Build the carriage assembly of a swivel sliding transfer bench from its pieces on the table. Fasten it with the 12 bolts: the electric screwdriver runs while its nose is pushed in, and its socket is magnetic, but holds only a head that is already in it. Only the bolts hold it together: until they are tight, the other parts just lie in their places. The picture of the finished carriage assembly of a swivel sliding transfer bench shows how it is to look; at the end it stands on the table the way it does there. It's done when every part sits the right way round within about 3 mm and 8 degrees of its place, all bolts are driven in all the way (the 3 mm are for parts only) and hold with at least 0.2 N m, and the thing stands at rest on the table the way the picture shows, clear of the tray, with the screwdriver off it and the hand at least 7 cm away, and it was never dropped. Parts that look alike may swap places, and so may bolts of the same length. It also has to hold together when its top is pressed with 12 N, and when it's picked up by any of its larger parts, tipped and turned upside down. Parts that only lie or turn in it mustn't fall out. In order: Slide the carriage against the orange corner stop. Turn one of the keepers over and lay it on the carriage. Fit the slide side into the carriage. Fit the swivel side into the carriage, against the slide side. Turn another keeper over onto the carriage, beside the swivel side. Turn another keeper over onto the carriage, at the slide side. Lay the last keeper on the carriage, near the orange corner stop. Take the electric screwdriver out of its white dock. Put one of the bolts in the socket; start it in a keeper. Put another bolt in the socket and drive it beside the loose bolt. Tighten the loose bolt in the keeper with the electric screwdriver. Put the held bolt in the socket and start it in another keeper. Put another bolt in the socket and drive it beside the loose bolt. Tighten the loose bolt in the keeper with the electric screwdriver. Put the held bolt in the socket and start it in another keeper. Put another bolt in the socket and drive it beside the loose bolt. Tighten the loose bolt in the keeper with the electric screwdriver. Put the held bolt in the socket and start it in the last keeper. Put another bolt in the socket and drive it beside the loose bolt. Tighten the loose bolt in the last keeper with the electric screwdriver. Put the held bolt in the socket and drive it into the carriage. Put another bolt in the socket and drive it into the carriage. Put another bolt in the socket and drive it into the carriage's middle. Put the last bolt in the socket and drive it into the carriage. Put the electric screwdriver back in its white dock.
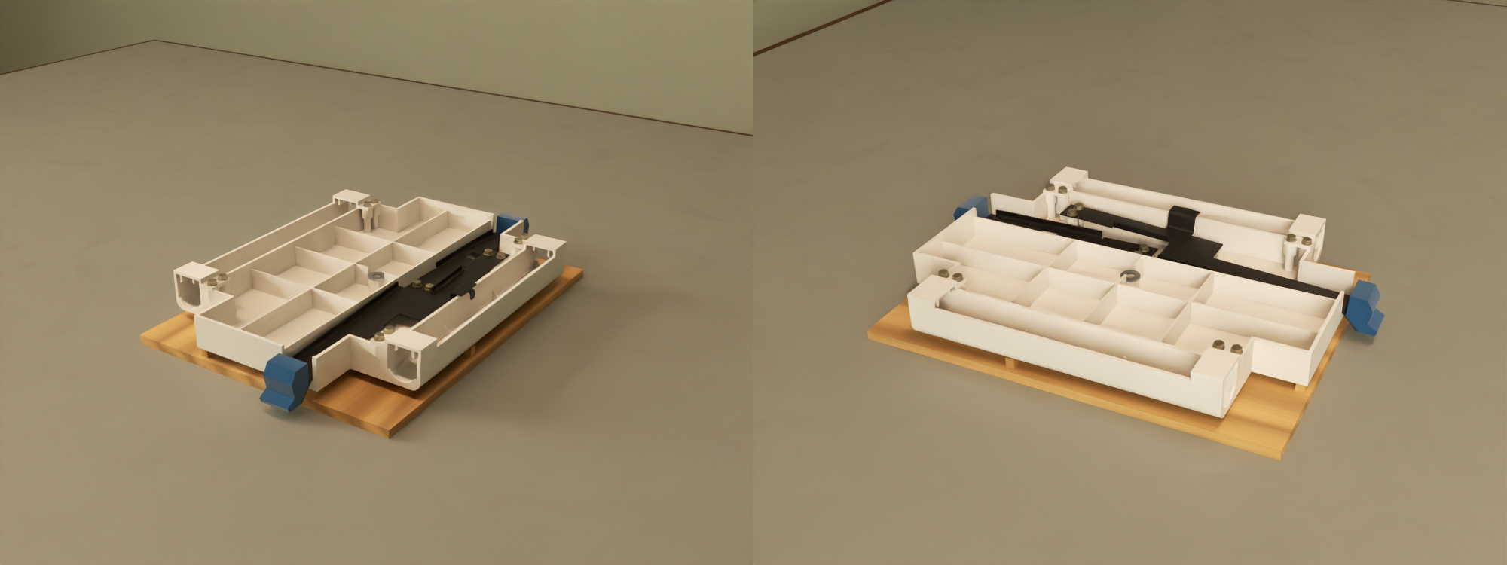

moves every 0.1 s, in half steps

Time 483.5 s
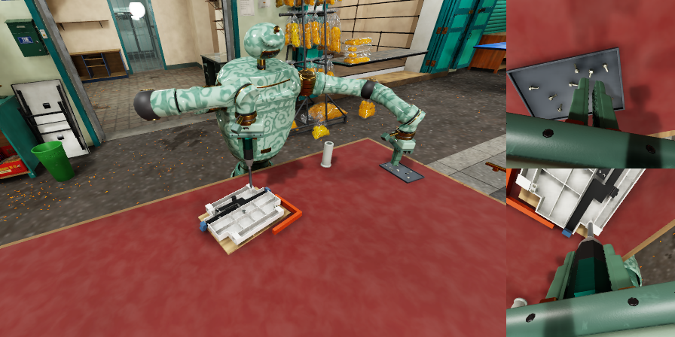C534 R490605420499600500400499507033e418554415 L648646459499600500502500600007e636581530

R499502503 L498518501500488500500
R499504503 L498514501500494500500
R498502501 L498510501
L498506501
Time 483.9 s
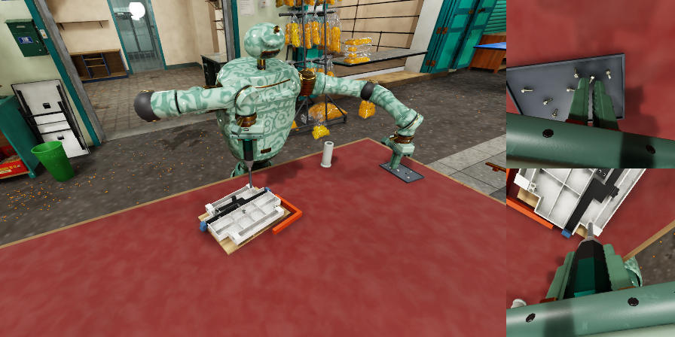C534 R490607420499600500400499507033e418554415 L648650459499600500495500600007e635582529

hold
R499496498 L500500500
hold
hold
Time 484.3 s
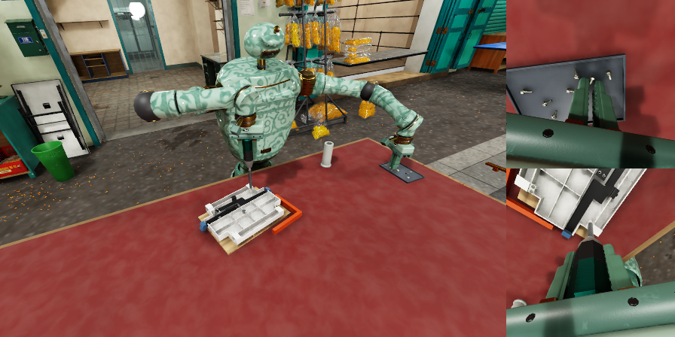C534 R490606419499600500400499507033e418554415 L648650459499600500496500600007e635582529

R498498501
hold
hold
hold
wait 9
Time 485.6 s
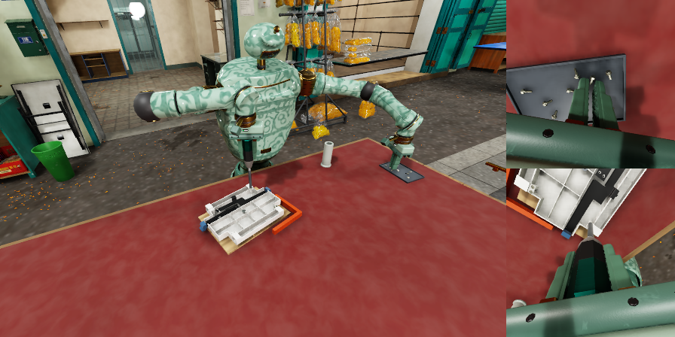C534 R489607419499600500400499507033e418555415 L648650459499600500496500600007e635582529

R499500503
R500502504 L499500503
L501502502
R500500500
